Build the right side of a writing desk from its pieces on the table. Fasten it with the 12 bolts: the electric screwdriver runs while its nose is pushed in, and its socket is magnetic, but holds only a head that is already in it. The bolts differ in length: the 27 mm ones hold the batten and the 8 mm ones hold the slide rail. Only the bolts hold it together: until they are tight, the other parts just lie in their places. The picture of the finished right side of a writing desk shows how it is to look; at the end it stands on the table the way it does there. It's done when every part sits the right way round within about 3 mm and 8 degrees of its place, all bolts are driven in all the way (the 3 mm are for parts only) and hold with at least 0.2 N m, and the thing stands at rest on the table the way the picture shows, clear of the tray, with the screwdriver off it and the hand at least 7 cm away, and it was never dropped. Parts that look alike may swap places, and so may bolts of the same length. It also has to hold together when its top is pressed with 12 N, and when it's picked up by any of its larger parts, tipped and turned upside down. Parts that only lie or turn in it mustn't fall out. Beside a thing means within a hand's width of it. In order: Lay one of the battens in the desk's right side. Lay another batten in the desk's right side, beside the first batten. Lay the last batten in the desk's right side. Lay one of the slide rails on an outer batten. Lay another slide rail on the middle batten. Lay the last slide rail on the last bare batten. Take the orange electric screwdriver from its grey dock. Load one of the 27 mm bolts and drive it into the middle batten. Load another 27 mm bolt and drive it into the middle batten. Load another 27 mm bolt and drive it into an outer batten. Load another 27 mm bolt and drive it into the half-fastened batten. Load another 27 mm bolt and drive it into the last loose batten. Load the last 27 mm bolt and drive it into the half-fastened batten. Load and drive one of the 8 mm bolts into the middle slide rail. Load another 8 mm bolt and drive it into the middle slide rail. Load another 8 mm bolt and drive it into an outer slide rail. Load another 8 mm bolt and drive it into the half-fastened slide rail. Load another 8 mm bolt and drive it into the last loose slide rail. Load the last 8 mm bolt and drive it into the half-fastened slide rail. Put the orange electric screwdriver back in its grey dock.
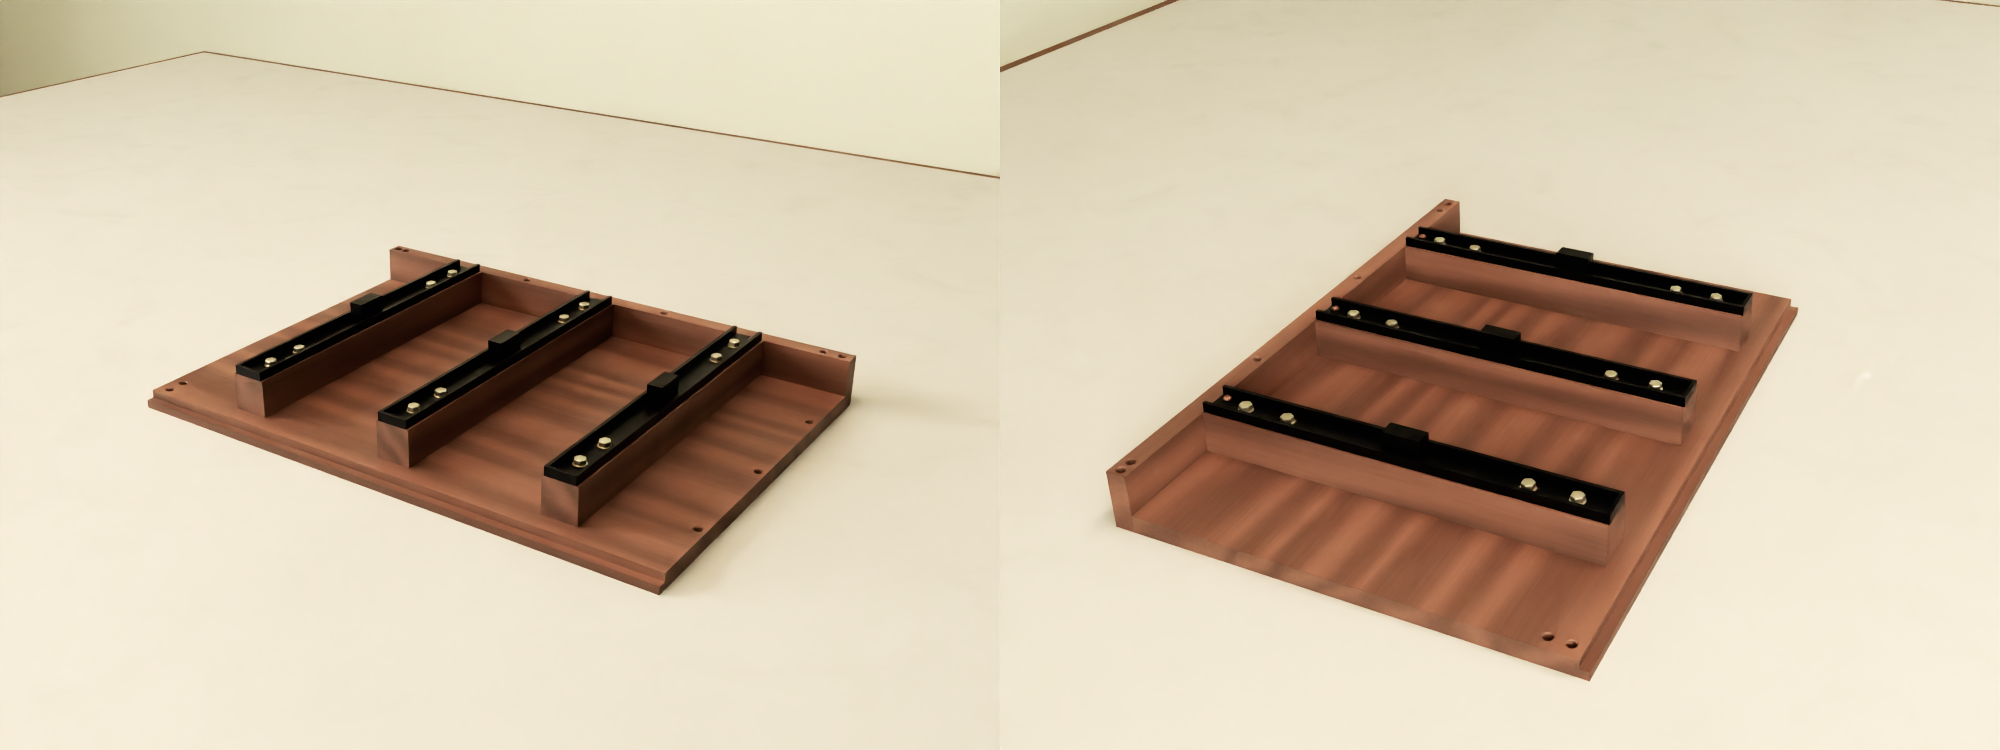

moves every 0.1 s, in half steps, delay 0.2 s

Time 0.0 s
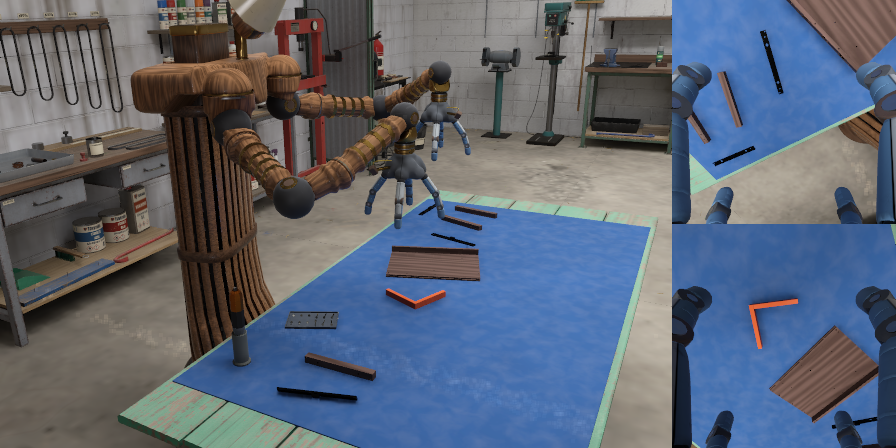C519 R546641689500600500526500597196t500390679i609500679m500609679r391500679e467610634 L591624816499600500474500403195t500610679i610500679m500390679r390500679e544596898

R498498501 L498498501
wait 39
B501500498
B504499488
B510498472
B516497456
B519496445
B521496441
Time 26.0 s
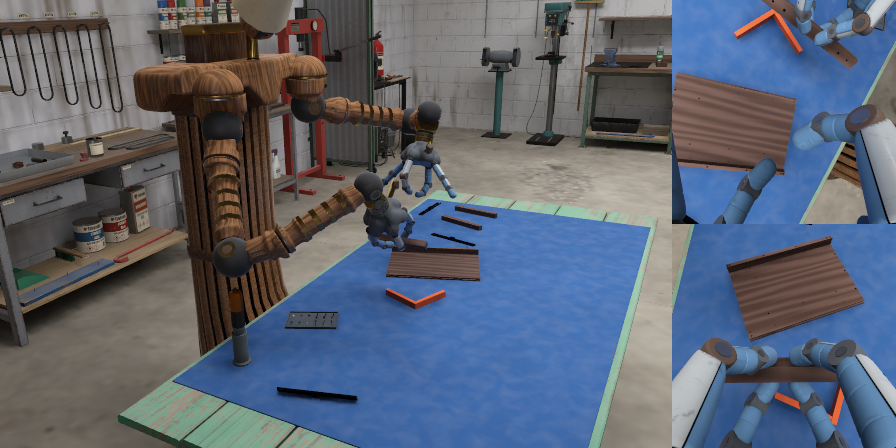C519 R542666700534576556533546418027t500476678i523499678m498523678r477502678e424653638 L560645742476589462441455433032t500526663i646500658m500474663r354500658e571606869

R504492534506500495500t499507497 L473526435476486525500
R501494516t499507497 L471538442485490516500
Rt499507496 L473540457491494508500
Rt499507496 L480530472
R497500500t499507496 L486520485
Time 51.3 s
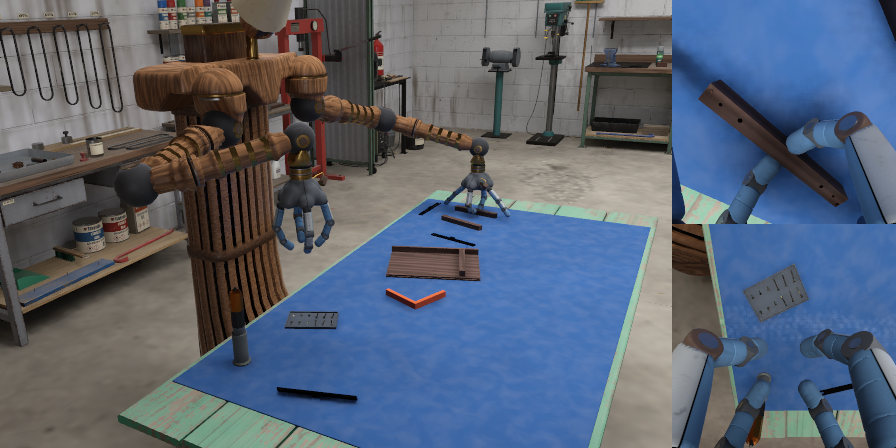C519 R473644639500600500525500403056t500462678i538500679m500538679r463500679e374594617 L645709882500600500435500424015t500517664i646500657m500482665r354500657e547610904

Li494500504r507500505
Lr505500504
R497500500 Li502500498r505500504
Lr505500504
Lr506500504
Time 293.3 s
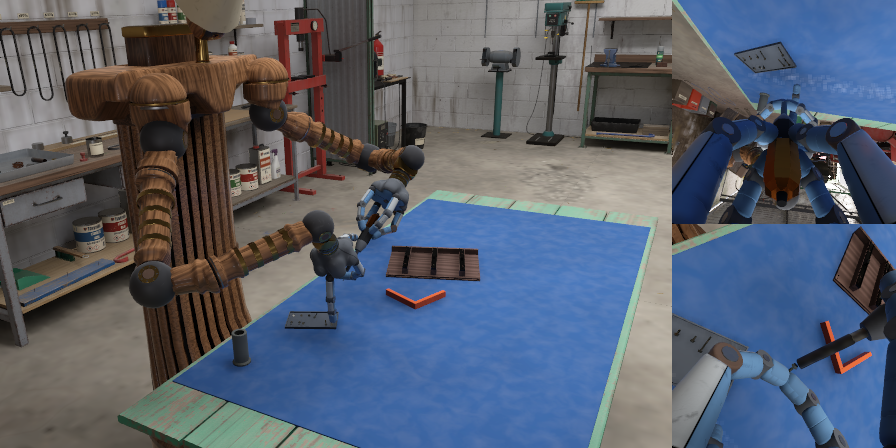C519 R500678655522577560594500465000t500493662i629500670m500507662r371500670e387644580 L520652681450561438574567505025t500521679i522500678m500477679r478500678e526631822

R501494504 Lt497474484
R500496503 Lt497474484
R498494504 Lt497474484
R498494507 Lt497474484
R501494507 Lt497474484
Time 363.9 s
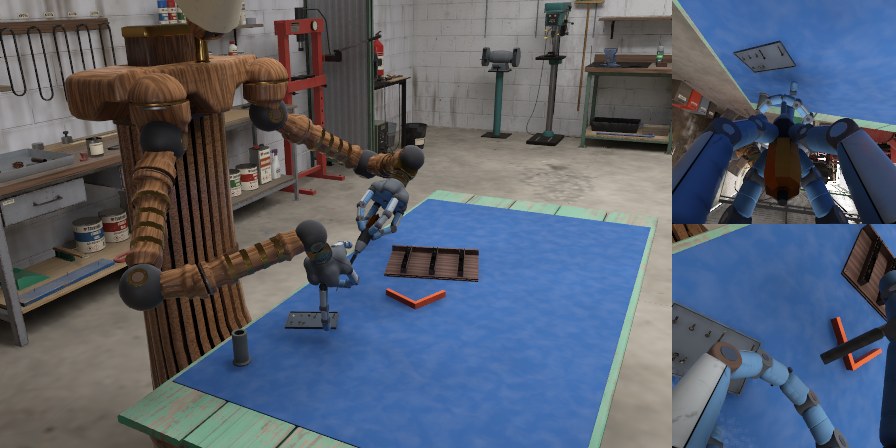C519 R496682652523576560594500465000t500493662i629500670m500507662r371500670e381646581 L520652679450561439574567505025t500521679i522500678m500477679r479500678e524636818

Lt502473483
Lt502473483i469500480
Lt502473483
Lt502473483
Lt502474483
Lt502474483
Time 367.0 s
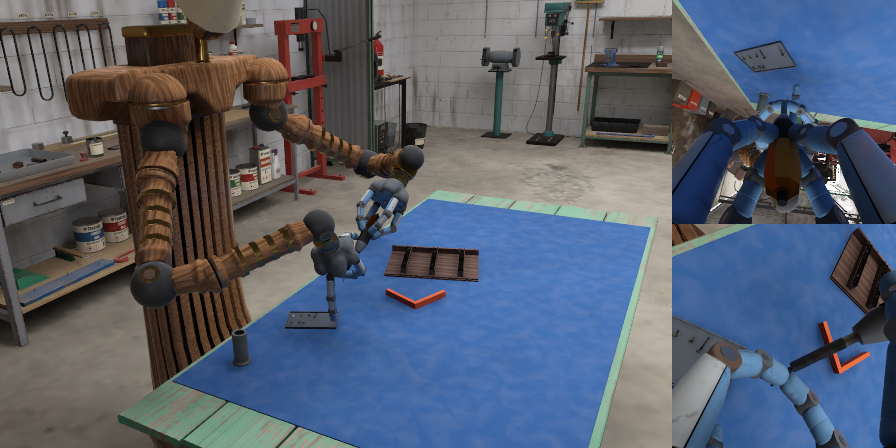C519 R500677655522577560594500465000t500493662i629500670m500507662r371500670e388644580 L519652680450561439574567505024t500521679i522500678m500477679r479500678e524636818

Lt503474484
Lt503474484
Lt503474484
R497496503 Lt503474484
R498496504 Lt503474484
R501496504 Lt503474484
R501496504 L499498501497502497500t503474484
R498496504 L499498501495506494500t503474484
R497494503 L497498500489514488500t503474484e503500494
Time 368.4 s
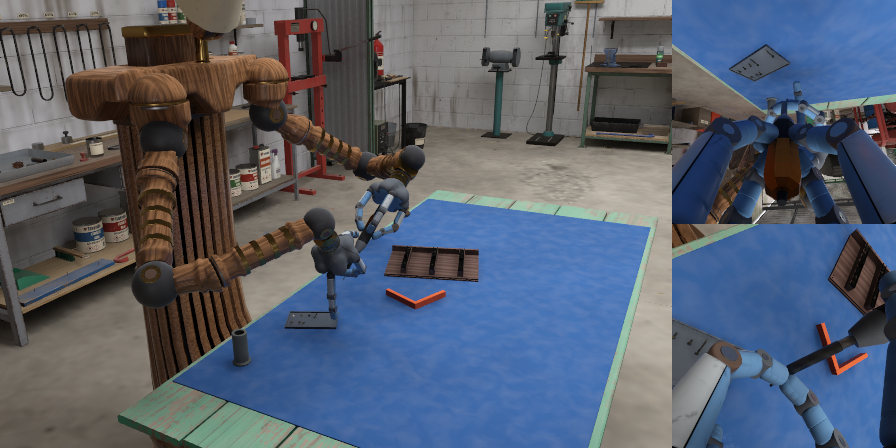C519 R501676656523576560594500465000t500492662i629500670m500507662r371500670e388644580 L520652680449561439583552482024t500521679i522500678m500477679r479500678e524638817

Rt500504497i494500503m501493494r506500504 L497498500481524477500t503474484
Ri492500504r507500504 L497500500505494506500t503474484
Ri493500504 L497500500524470529500t503474484e507488505
R497498503i494500503r504500502 L497498500531460539500t503474484
Rr504500502 L496498501522472526500t503474484
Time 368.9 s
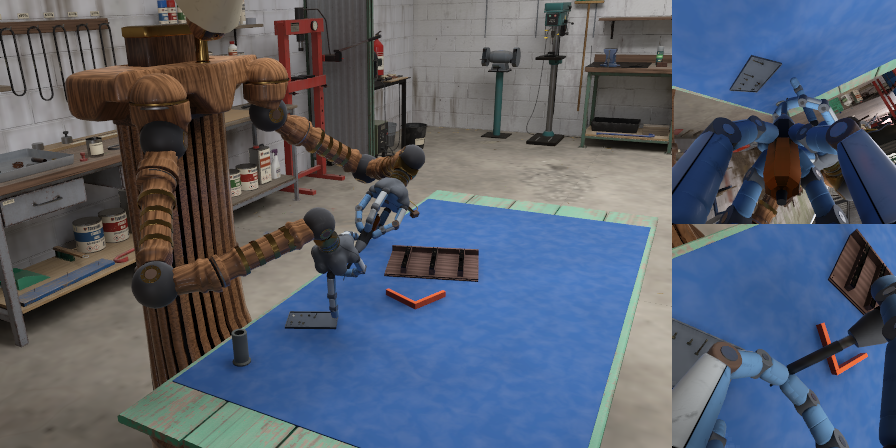C519 R501676656523576560594500465000t500493662i621500674m500507662r378500674e389644580 L520652680449562440586532460024t500521679i522500678m500477679r479500678e523640816

R500498503t500503498m501494496r503500501 L496498501499502499500t503474484
Ri504500498m501495496r498500499 L497496500480526475500t503474484e502504493
R500498500i505500498r496500498 L499496499472538463500t503474484r529500482
Ri504500498m501494495r497500498 L497496500468542459500t503474484
Rt500504497i499500500m501493494r501500500 L497498500466540460500t503474484e498510489
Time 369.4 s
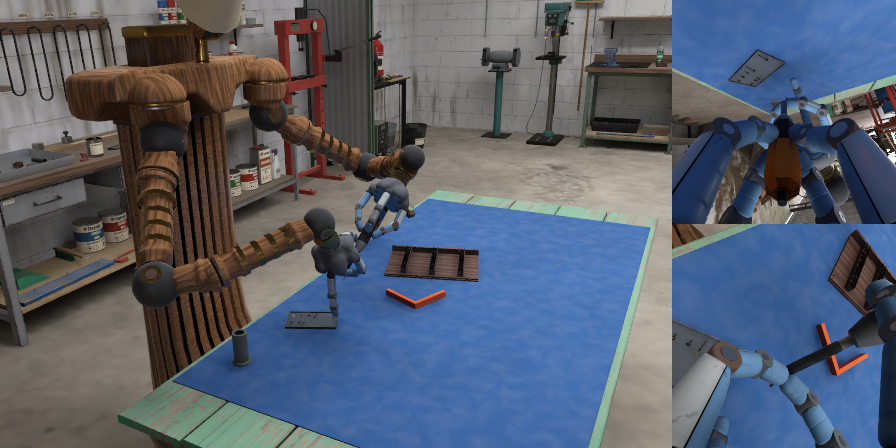C519 R501676656523576560594500465000t500492662i618500676m500507662r382500676e389645580 L519651680449561440586539467024t500521679i522500678m500477679r479500678e523638817

R497496503i497500501r503500501 L497496500468540462500t503474484
Ri496500502r504500502 L499496501470540462500t503474484
L499498501476532471500t503474484
Ri497500501r503500501 L497498500488516487500t503474484
Ri498500501 Lt503474484
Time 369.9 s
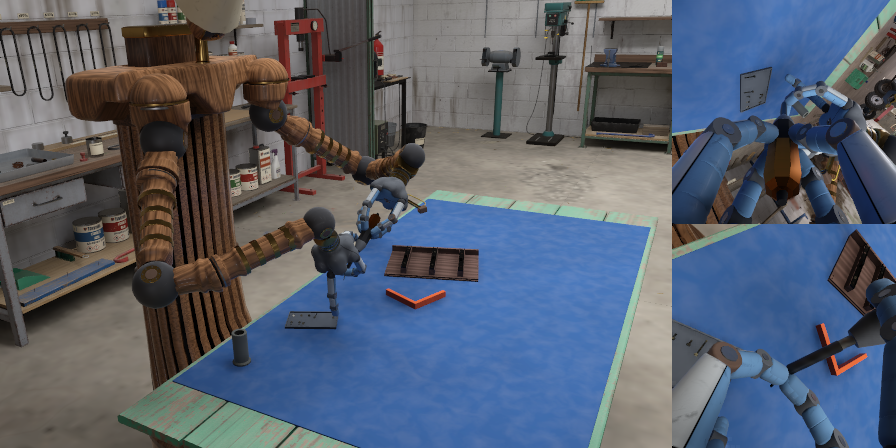C519 R501676657523576560594500465000t500492662i618500676m500507662r382500676e389644580 L520651680449563441569488428024t500521679i522500678m500476679r479500678e523641814

Lt503474484
Lt503474484
Lt503474484
Lt503474484
Rm502494495 Lt503474484
Rt500503498m502495496 Lt503474484
Rt500502499i503500499m502496497r497500499 Lt503474484
R497500500i506500497m502497498r494500497 L497498500499500499500t503474484
R496502498t500501499i509500496r491500496 Lt503474484
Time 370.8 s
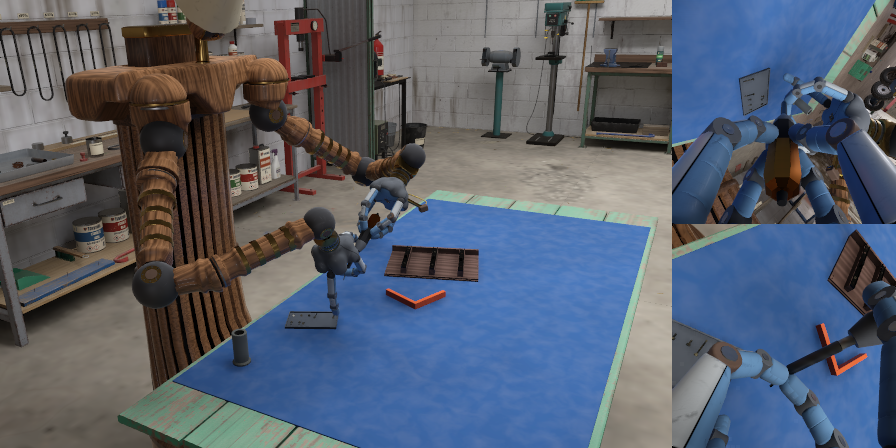C519 R501676657523576560594500465000t500492662i616500677m500507662r384500677e389645580 L520651680449562441566484426024t500521679i522500678m500476679r479500678e522642814

R495506494i510500495m502498498r490500495 Lt503474484
R491512490i509500495m501498498r490500495 Lt503474484
R482518484i507500495r492500495 Lt503474484
R478520482t500501500i506500496m499498499r494500496 Lt503474484
R479518484i505500496r495500497e479500501 Lt503474484i468500480
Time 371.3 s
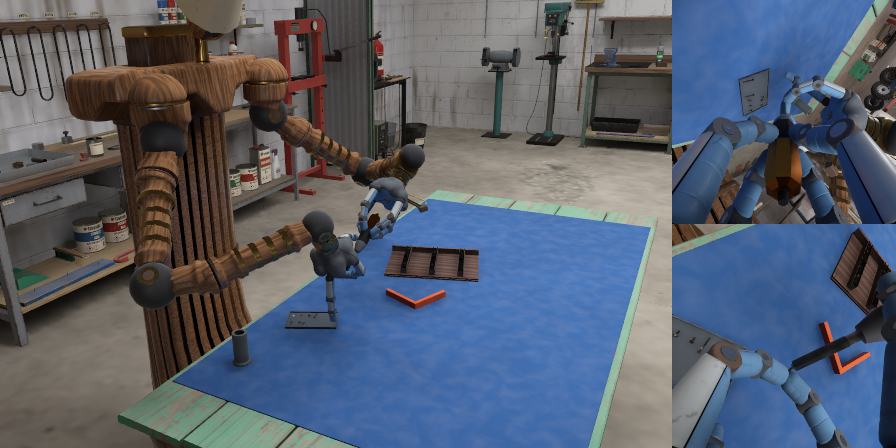C519 R500678655523576560594500465000t500492662i628500671m502508662r371500670e387645580 L519651680449562441565484426025t500521679i522500678m500477679r478500678e522642814

R485514487i505500497r496500497 Lt503474484
R492508494m499499499r497500498 Lt503474484
Ri503500498 Lt503474484
Rr498500499 Lt503474484
Rr499500499 Lt503474484
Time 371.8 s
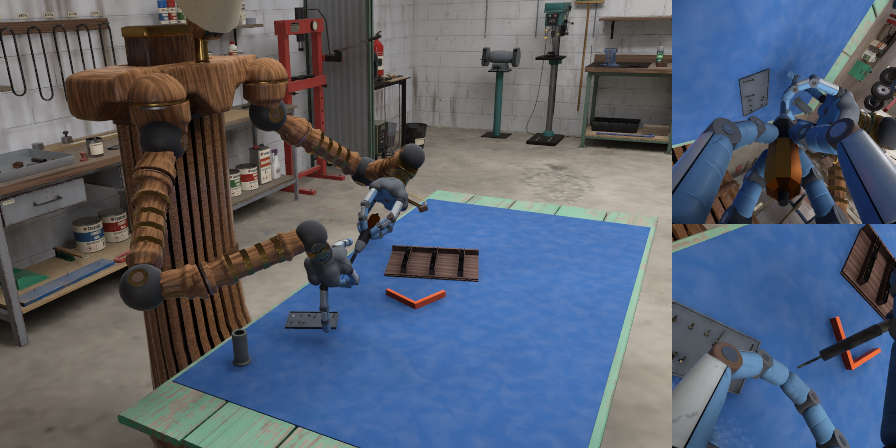C519 R496682651523576561594500465000t500493663i636500666m501507662r365500666e381646581 L519651680449562441565484426025t500521679i522500678m500476679r478500678e522642814

Lt503474484
Lt503474484
Rr499500499 Lt503474484
Lt503474484
Ri501500499 Lt503474484
Lt503474484
Lt503474484
Lt503474484
Lt503474484
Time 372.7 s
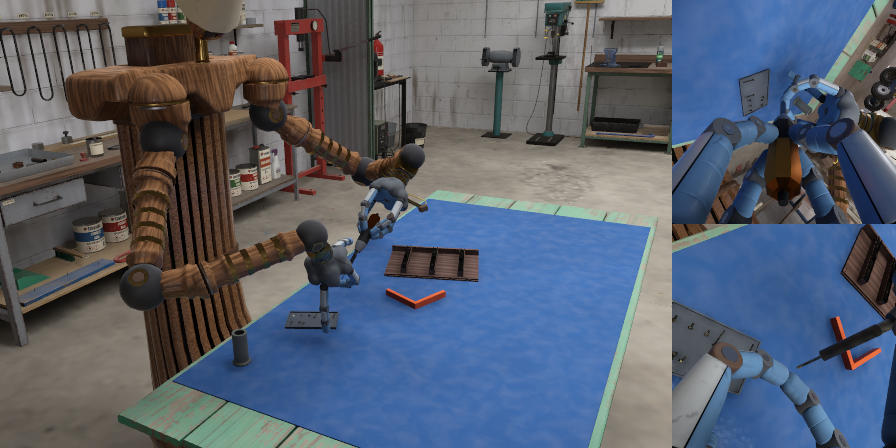C519 R496682651523576560594500465000t500493663i637500664m501507662r362500664e381646581 L519651680449562441565484426025t500521679i522500678m500476679r478500678e522642814

Lt503474484
Lt503474484
Lt503474484i468501480
R492498494t500499500i501500500m499500500r499500499 L503492506t503474484
R481494485t500495500i504500497m499505500r496500497 L511486515t503474484
R472492482493488493500i506500495m499505501r493500495 L524476529507494505500t503474484e513472518
R469494485482466478500t500496500i506500495m500505501r493500495 L540466550518484508500t503474484
R476498492473448468500 L545470567532470514500t503474484
R488502505469438463500r499500499e522464477 L538482577543456523500t503474484e511438550
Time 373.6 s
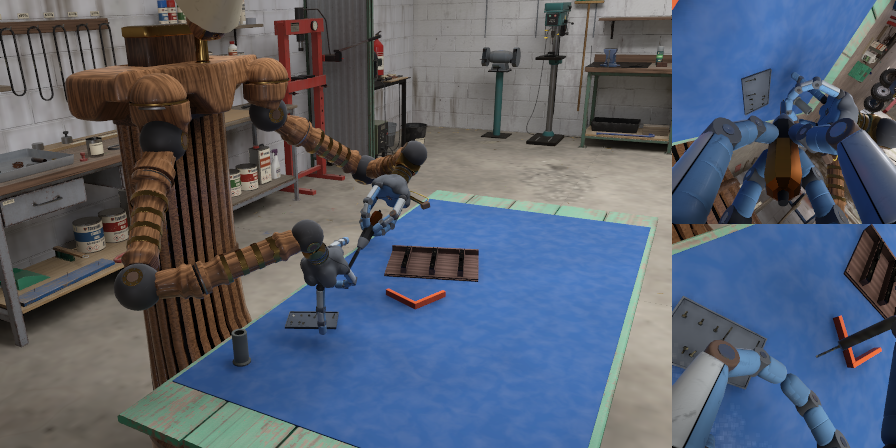C519 R493682649522577560595497468002t500489663i641500661m500510662r358500661e377645580 L522649683449563441567486427025t500521679i522500678m500476679r478500678e523639816

R499504514467434465500 L534490578550448525500t503474484
R504504516469434466500 L534494575551444523500t503474484
R502506514470432468500r498500498 L531494575549442520500t503474484e505428547
R500506511470430470500 L528492578547440519500t503474484
R498504513471430472500 L527492579545438516500t503474484e497428547
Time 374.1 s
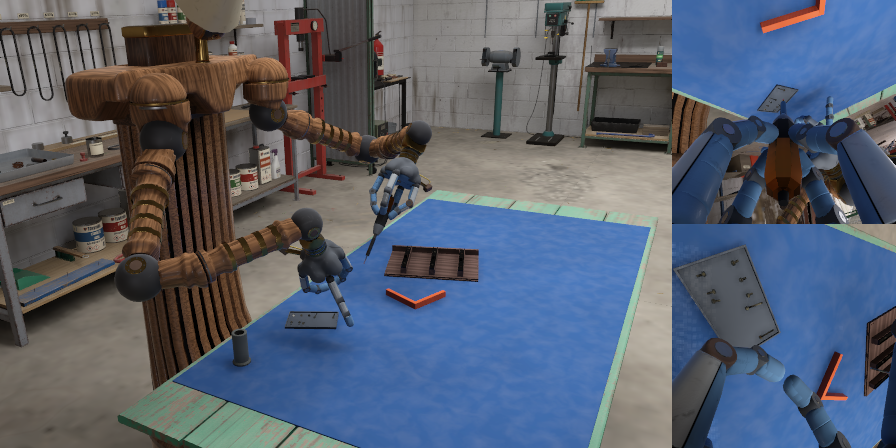C519 R490682649518585549591467524006t500487663i646500658m500513663r356500659e382637574 L533645701458575449588521458024t500521679i522500678m500477679r478500678e525623830

R499504514473428473500 L525496577543436514500t503474484
R501506513474426478500e556452484 L527496576542432513500t503474484
R501506513475426479500 L528492578539432510500t503474484
R501504513475426479500 L528492578537430507500t503474484e487432536
R499504514475424482500e564450493 L527494576535428506500t503474484
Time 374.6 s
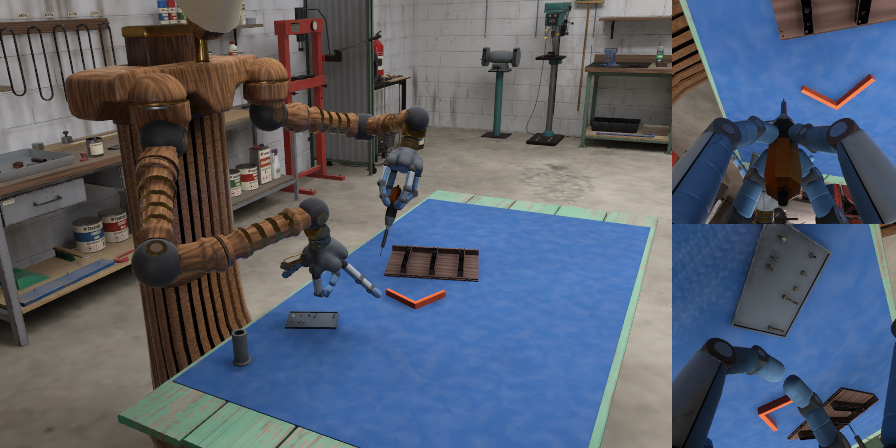C519 R491685653513593534534463586006t500487663i646500658m500513663r356500659e396625570 L543645725473590465584540536024t500521679i522500678m500477679r478500678e523604844

R498504513476424486500 L528494575532428503500t503474484
R498506513478424488500 L531496578531428498500t503474484
R498508513478422491500 L529496576528426495500t503474484i469501480e481448523
R501504513480422494500 L530492573526424495500t503474484
R501504513482422495500 L528502569521430494500t503474484e484460518
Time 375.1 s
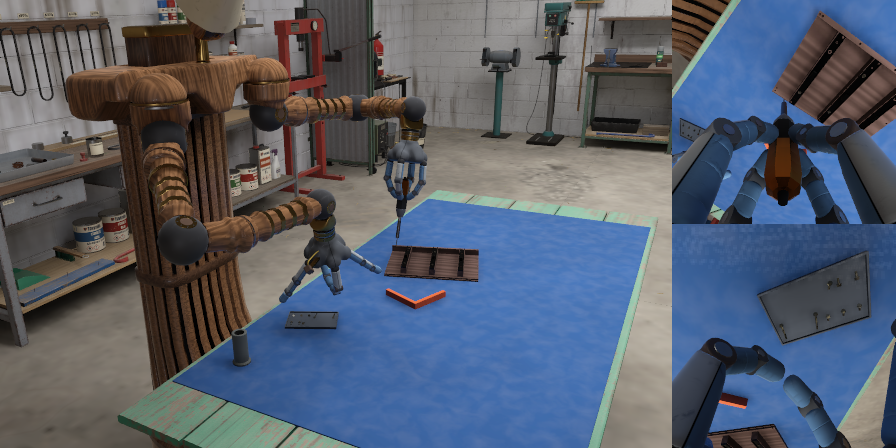C519 R491687656508598520460485590006t500487663i646500658m500513663r356500659e412612568 L552645748488598482536521591024t500521679i522500678m500477679r478500679e517587854

R501506513482422498500e571454518 L523522563519440491500t503474484
R501516510483426499500 L514530544512456492500t503474484
R500534508484432501500 L503532519504480496500t503474484
R495544507490452501500 L494526503501496499500t503474484
R497538503496478501500 L494508497501500499500t503474484
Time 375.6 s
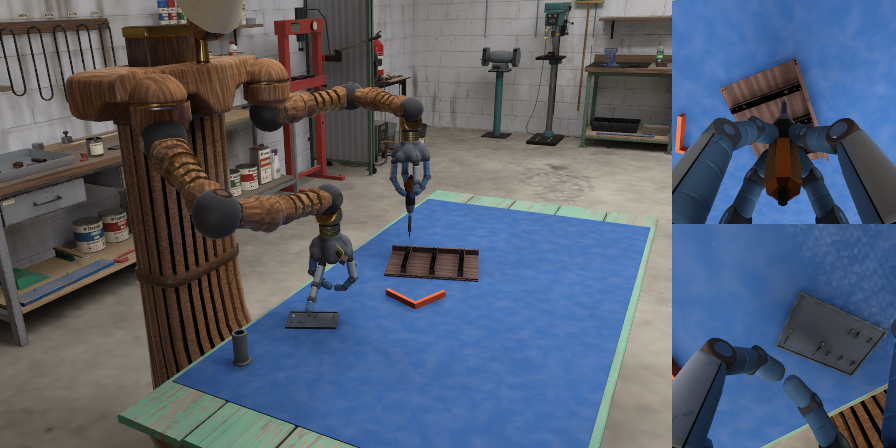C519 R492689659502600506411499545006t500487663i646500658m500513663r356500659e431599572 L560648765500600497480503598024t500521679i522500678m500477679r478500678e511578860

R494526500 Lt503474484
R496510498 Lt503474484
Lt503474484
Lt503474484
Lt503474484
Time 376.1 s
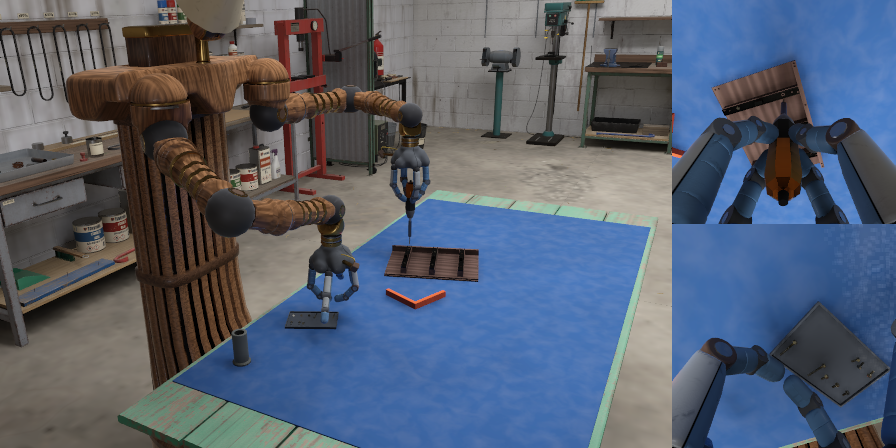C519 R491699660500600500401500517006t500487663i646500658m500513663r356500659e436600576 L560653766501600498475502597024t500521679i522500678m500477679r478500679e511581860

Lt503474484
Lt503474484
Lt503474484
Lt503474484
Lt503474484
Lt503474484
Lt503474484m500538474
Lt503474484
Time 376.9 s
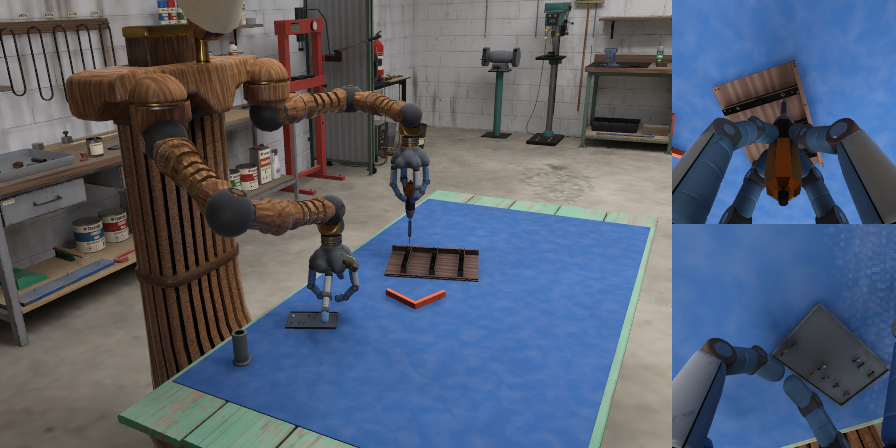C519 R491699660500600500401500517006t500487663i646500658m500513663r356500659e436600576 L560653766501600498475502597024t500521679i522500678m500477679r478500679e510581860

Lt503474484
Lt503474484
Lt503474484
Lt503474484
Lt503474483
Lt503474483
Lt503474483
Lt503474484
L496502498t503474484
L494514497t503474484
L493522498t503474484
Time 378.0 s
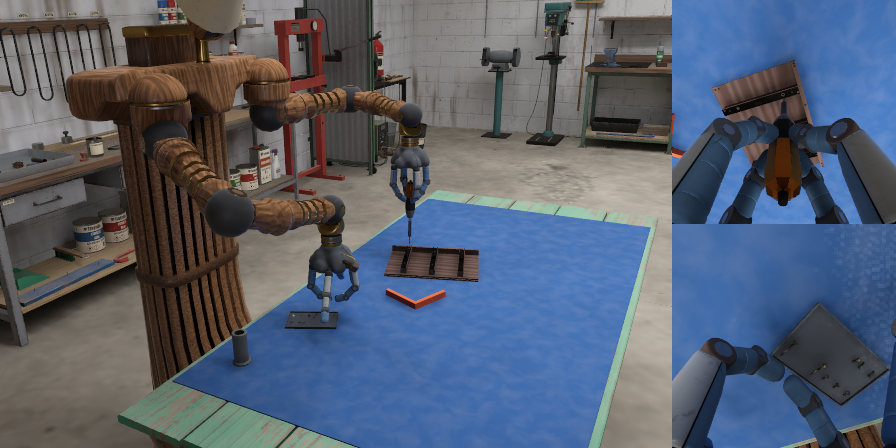C519 R491699660500600500401500517006t500487663i646500658m500513663r356500659e436600576 L560653766501600498475502597024t500521679i522500678m500477679r478500678e510581860

L493522498t503474484
L494514500t503474484
L494504500t503474484
Lt503474484
L497496500t503474484
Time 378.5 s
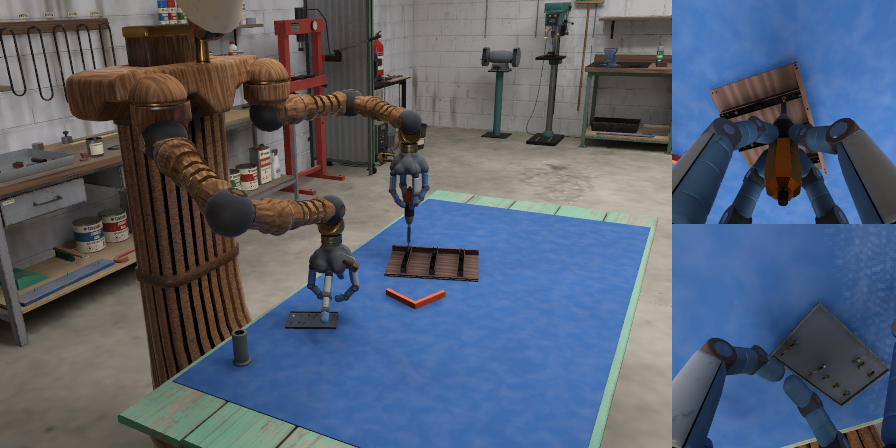C519 R491699660500600500401500517006t500487663i646500658m500513663r356500659e436600576 L559659766501600498475502597024t500521679i522500678m500477679r478500679e510584860

Lt503474484
Lt503474484
Lt503474484
Lt503474484
Lt503474484
L496496498t503474484m501538473
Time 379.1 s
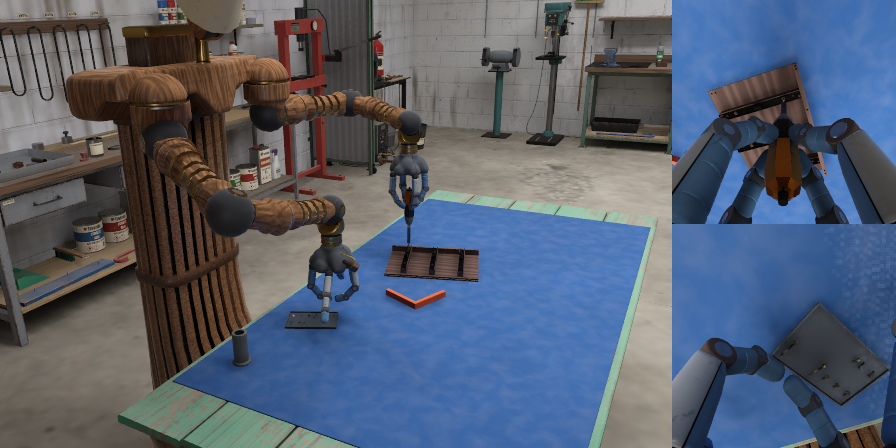C519 R491699660500600500401500517006t500487663i646500658m500513663r356500659e436600576 L559659766501600498475502597024t500521679i522500678m500477679r478500678e510585860

L496498498t503474484
L497500500t503474484
L497500500t503474484i469501480r530500481
L497500500t503474484m500538474
L497500497t503474484
L497500497t503474484
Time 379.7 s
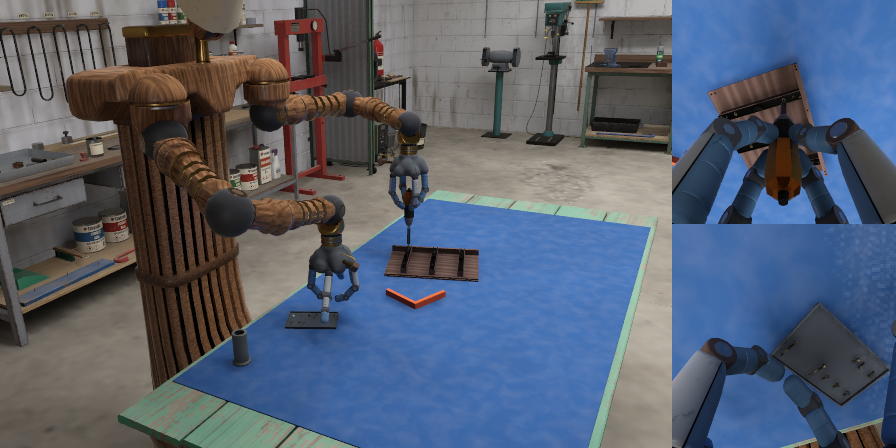C519 R491699660500600500401500517006t500487663i646500658m500513663r356500659e436600576 L559660766501600498475502597024t500521679i522500678m500477679r478499678e510585860

Lt503474484
Lt503474484
L497496500t503474484
Lt503474484
Lt503474484
Lt503474484
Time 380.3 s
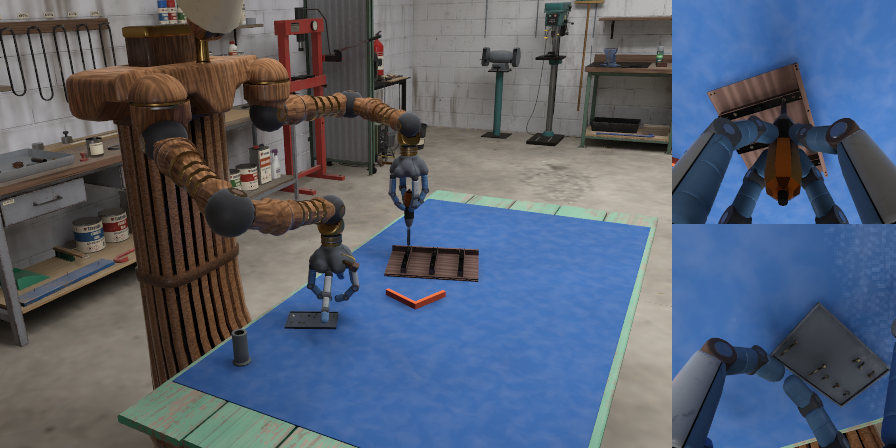C519 R491699660500600500401500517006t500487663i646500658m500513663r356500659e436600576 L559661766501600498475502597024t500521679i522500678m500477679r478499678e510586860

Lt503474484
L497498500t503474484
L497502500t503474484
L496506498t503474484
L496506498t503474484
L496506498t503474484
L497506500t503474484
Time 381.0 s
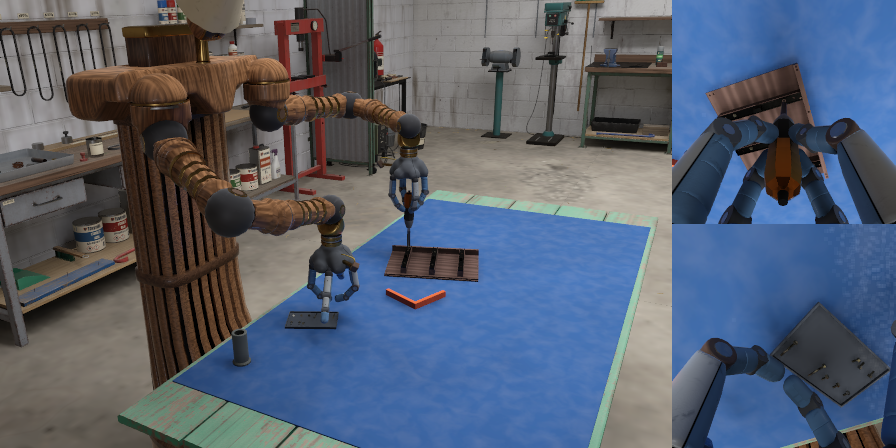C519 R491699660500600500401500517006t500487663i646500658m500513663r356500659e436600576 L559662766501600498475502597024t500521679i522500678m500477679r478499678e510586860

L497506500t503474484
L499504499t503474484
L499502499t503474484
R497500500 Lt503474484
Lt503474484
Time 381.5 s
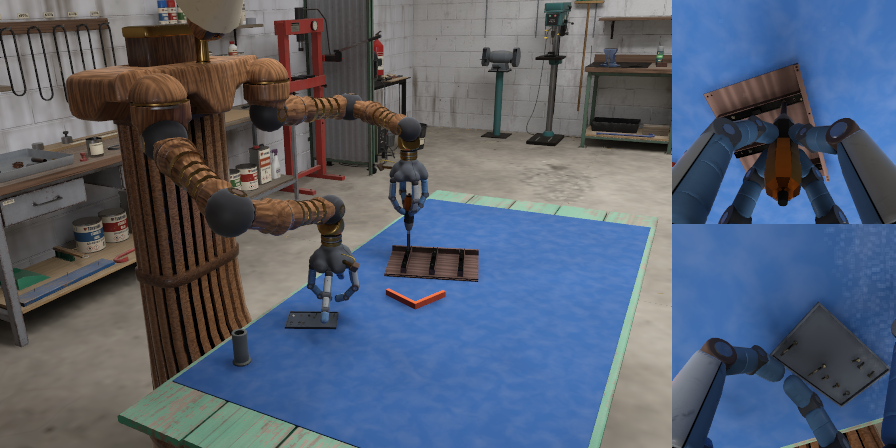C519 R491698660500600500401500517006t500487663i646500658m500513663r356500659e436600576 L559665766501600498475502597024t500521679i522500678m500477679r478499678e510588860

Lt503474484
Lt503474484
Lt503474484m499538474
Lt503474484r530501481
Lt503474484
Lt503474484
Lt503474484r530500481
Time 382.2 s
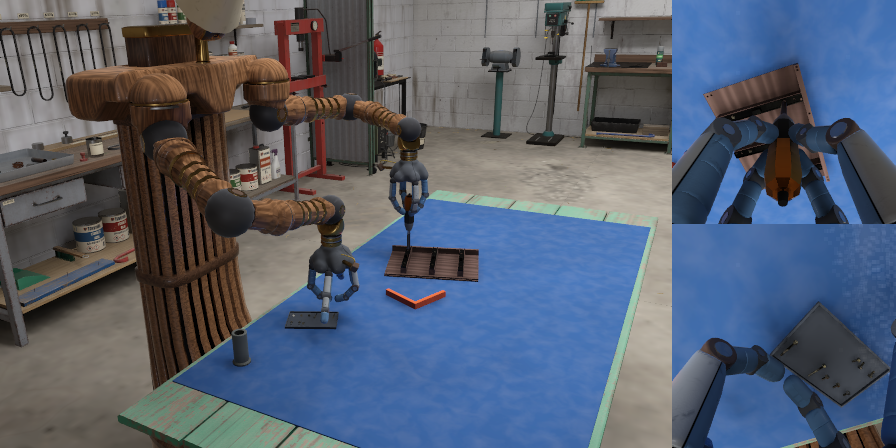C519 R491699660500600500401500517006t500487663i646500658m500513663r356500659e436601576 L559665766501600498475502597024t500521679i522500678m500477679r478500678e510588860

Lt503474484
Lt503474484
Lt503474484m500538474
Lt503474484
Lt503474484
L497502500t503474484
Lt503474484
L497502500t503474484
Lt503474484
Lt503474484
Lt503474484
Lt503474484e502516496
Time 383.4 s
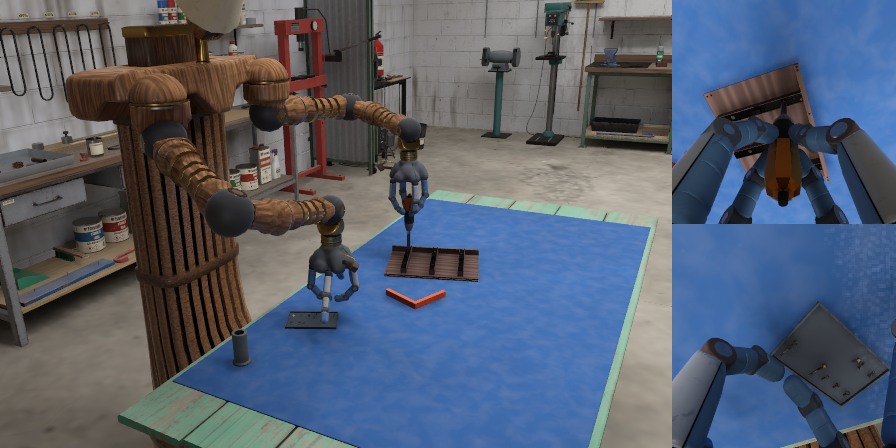C519 R491699660500600500401500517006t500487663i646500658m500513663r356500659e436601576 L559665766501600498475502597024t500521679i522500678m500477679r478500678e510588860

L497504500t503474484
Lt503474484
Lt503474484
Lt503474484
L497504500t503474484
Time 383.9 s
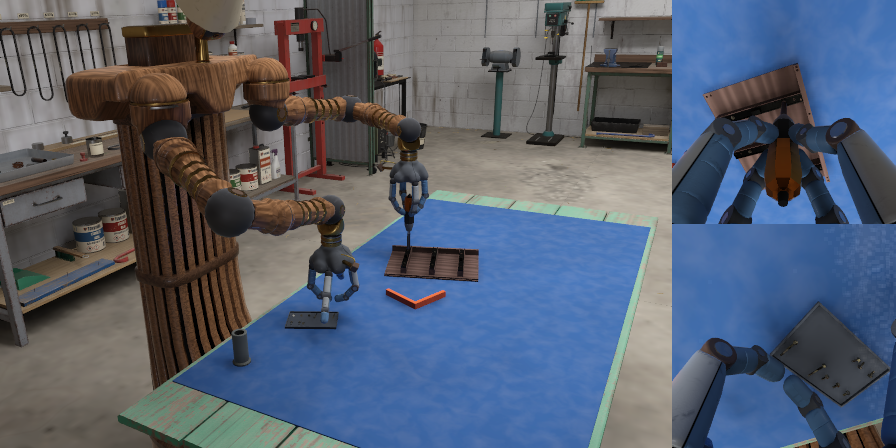C519 R491699660500600500401500517006t500487663i646500658m500513663r356500659e436600576 L559665766501600498475502597024t500521679i522500678m500477679r478500678e510590860

Lt503474484
Lt503474484
Lt503474484
L497504500t503474484
Lt503474484
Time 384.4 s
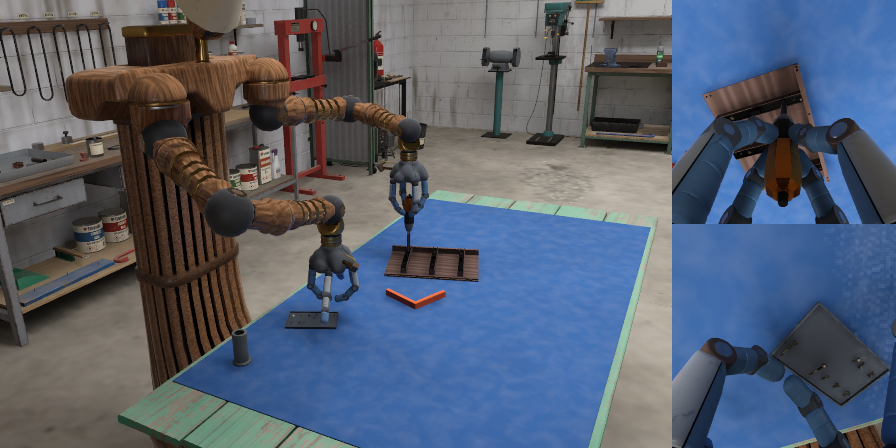C519 R491699660500600500401500517006t500487663i646500658m500513663r356500659e436600576 L559666766501600498475502597024t500521679i522500678m500477679r478500678e510590860

L496504498t503474484
Lt503474484
Lt503474484
L497504500t503474484
Lt503474484
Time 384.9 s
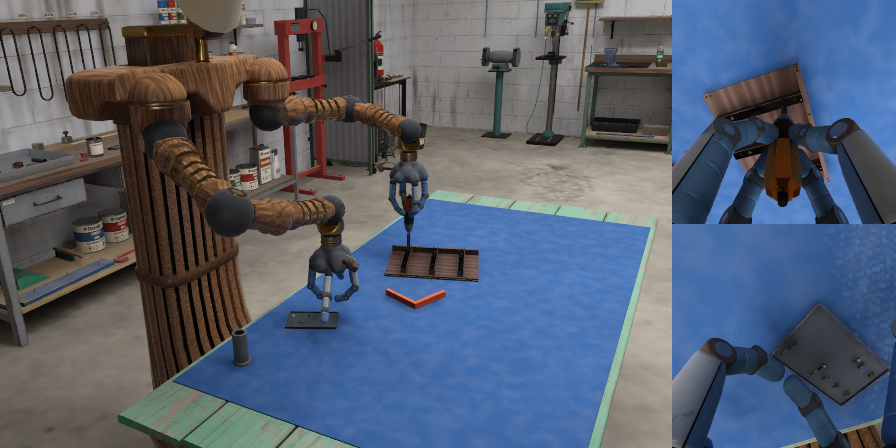C519 R491699660500600500401500517006t500487663i646500658m500513663r356500659e436600576 L559666766501600498475502597024t500521679i522500678m500477679r478500678e510590860

L497504500t503474484
Lt503474484
L497506500t503474484
Lt503474484
R496500498 Lt503474484
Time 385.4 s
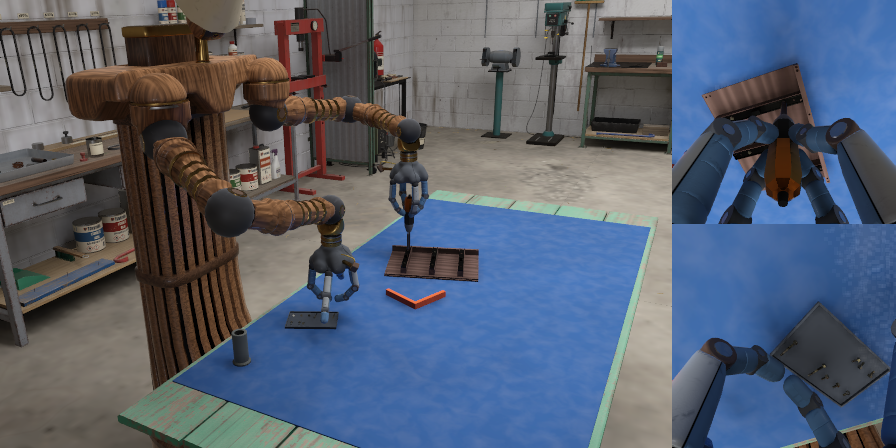C519 R491699660500600500401500517006t500487663i646500658m500513663r356500659e436600576 L559666766501600498475502597024t500521679i522500678m500477679r478500678e510590860

R489504500501500501500 Lt503474484
R477512499501502504500 Lt503474484
R465524500501504507500 Lt503474484
R455530501502504509500 L497504497t503474484
R452532501501504510500 Lt503474484i470501481
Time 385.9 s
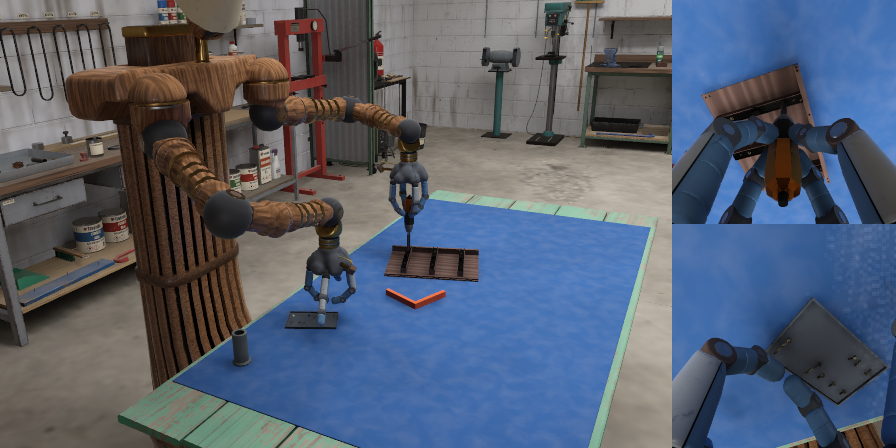C519 R489700660498600501402498518006t500487663i646500658m500513663r356500659e435601576 L559666766501600498475502597024t500521679i522500678m500477679r478500678e510591860

R456530500501504510500 L497506500t503474484
R470524497 Lt503474484
R487518498 L497504500t503474484
R496512498501500501500 Lt503474484
R499506499500500500500 Lt503474484
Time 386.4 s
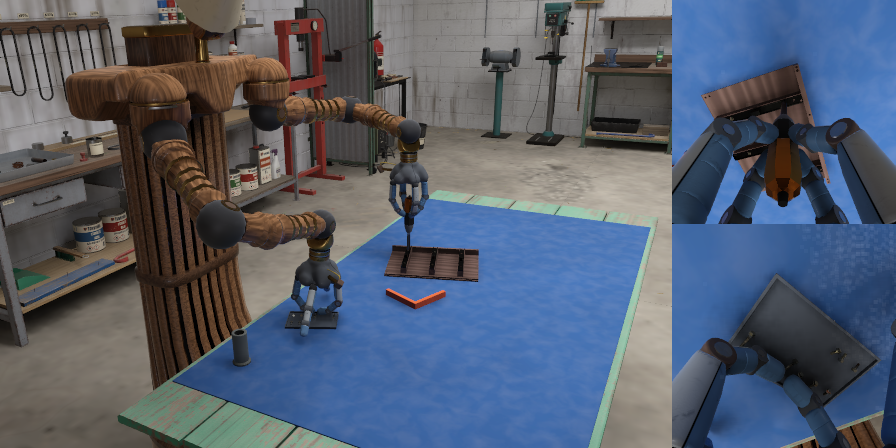C519 R478709660491600502403491521006t500487663i646500658m500513663r356500659e431607575 L559667766501600498475502597024t500521679i522500678m500477679r478500678e510591860

R503502497498500491500 L497506500t503474484
R503502497496500484500 Lt503474484
R501504499498500486500t500499501 Lt503474484
R500506500499500490500 Lt503474484
R499506499t500499502 Lt503474484
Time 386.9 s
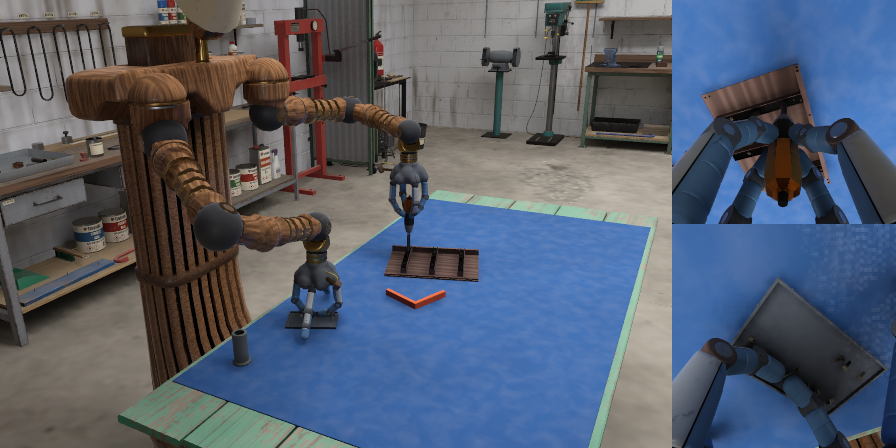C519 R478710659497600501402497521005t500488662i646500658m500513663r356500659e429608574 L559667766501600498475502597024t500521679i522500678m500477679r478500678e510591860

Rr498500498 Lt503474484
Rt500504501m500497501 L499506499t503474484
Lt503474484
Rt500504501m500496501 Lt503474484
Rt500502501m500497501 Lt503474484
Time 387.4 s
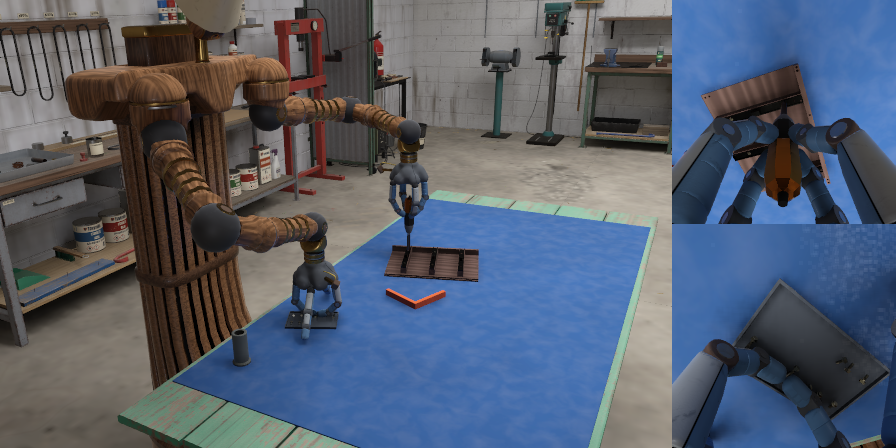C519 R479711659501600500402501521000t500491662i646500658m500510662r357500660e428608574 L559667766501600498475502597024t500521679i522500678m500477679r478500678e510591860

Rt500499500m499500500 Lt503474484
Rt500501498i498500502m500497497r500500499 Lt503474484
Ri495500505r502500502 Lt503474484
Rt500502499i493500506r503500503 L497506500t503474484
Ri494500505r502500502 Lt503474484
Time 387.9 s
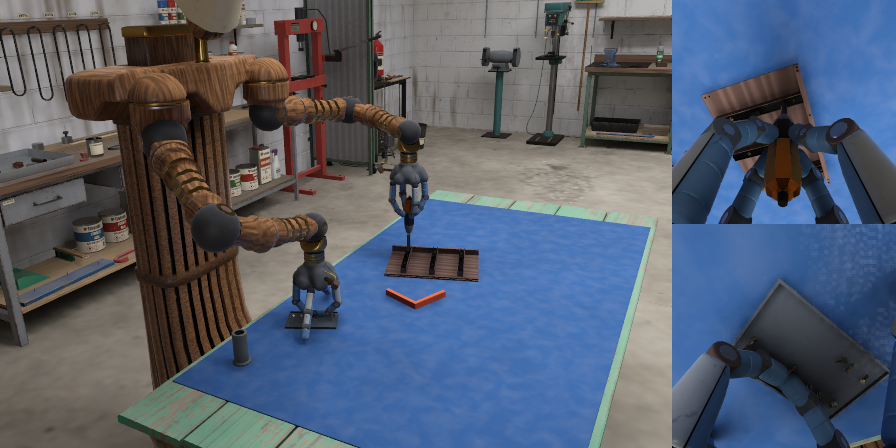C519 R479711659501600500402500521000t500492661i646500658m500508661r358500661e428609574 L559667766501600498475502597024t500521679i522500678m500477679r478500678e510591860

Ri494500505m500496498r503500502 Lt502474484
Rt500503499i494500505m500495497r505500503 Lt502474484
Rr505500503 Lt502474484
Rt500503498i493500505m500494496r505500503 Lt502474484
R496502498i493500505r504500503 Lt502474484
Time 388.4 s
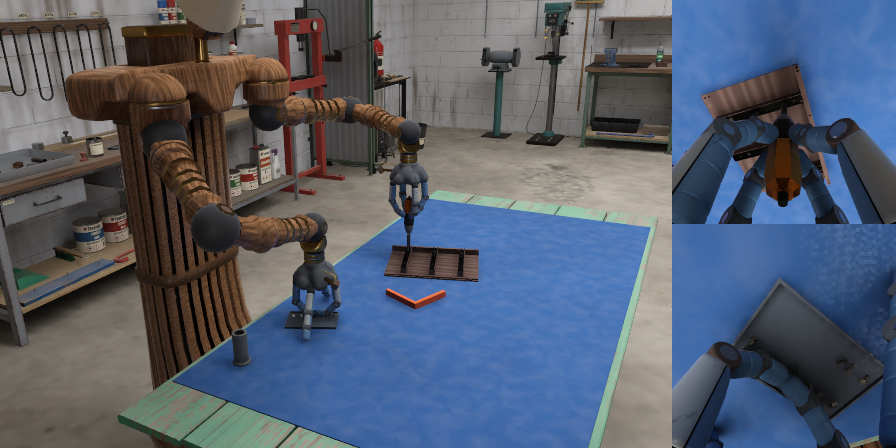C519 R479711659501600500402500521000t500493661i638500665m500508661r365500666e428609574 L559667766501600498475502597024t500521679i522500678m500477679r478500678e510591860

R496498498i492500506r504500503 Lt502474484
R496492498t500502499m500495497 L499506499t502474484
R499480499t500501499i496500503m500497498r501500500 Lt502474484
R500468500i501500499r497500498 Lt502474484
R499458501r493500495 Lt502474484m501538474
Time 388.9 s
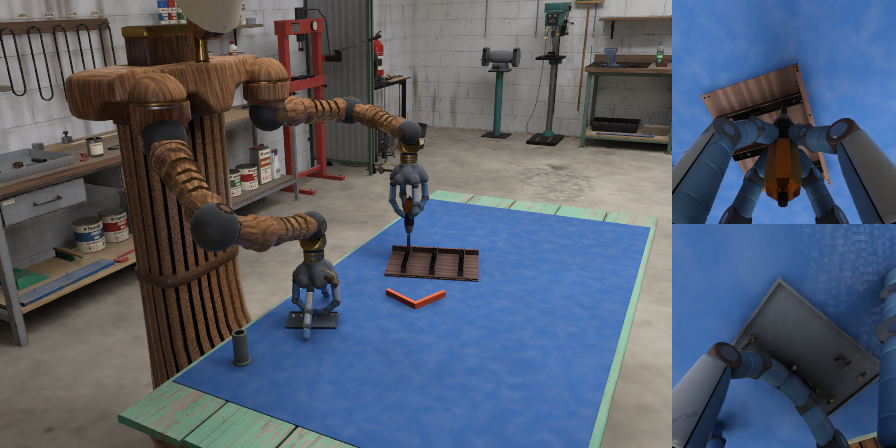C519 R479709659501600501402500521000t500493661i632500669m500508661r371500671e428608573 L559668766501600498475502597024t500520679i522500678m500477679r478500678e510591860

R498454504t500502499i504500497e510470496 Lt502474484
R500462503r495500496 L497506500t502474484
R500476503i505500496 Lt502474484
R499490501r496500497 Lt502474484
Lt502474484
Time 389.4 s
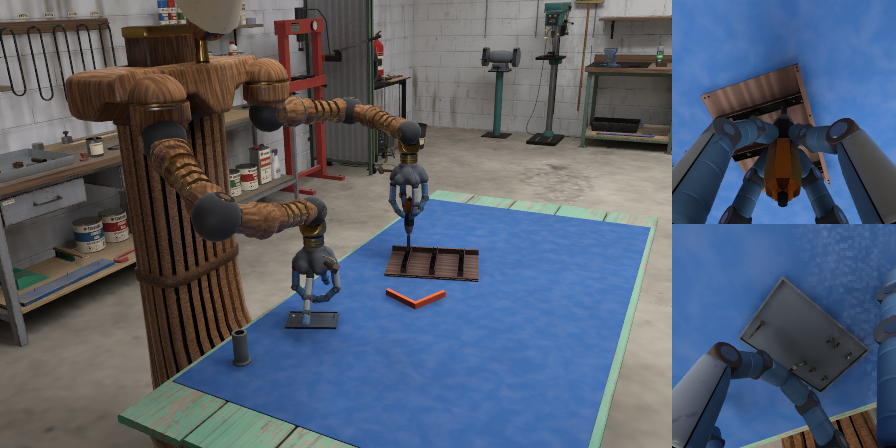C519 R479699660501600500402501521000t500493661i632500669m500508661r368500669e429602572 L559668766501600498475502597024t500520679i522500678m500477679r478500678e510592860

Lt502474484i471505482r531497480
R499500499 Lt502474484i473508482m509538474r533493480
Lt502474484i472506482
Lt502474484i472504483r532497480
Lt502474484
